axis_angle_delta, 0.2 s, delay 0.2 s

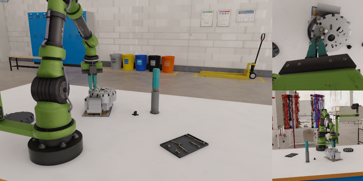R 375 79 131, 9 5 -100, 62 -78 2, 11. Camera -504 -452 383, 91 31 -26, 33 -94 1

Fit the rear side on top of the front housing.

position: 0.1 -0.1 -0.1; rotation: -0.64 -0.72 0.25 0.3; gripper: 0.9
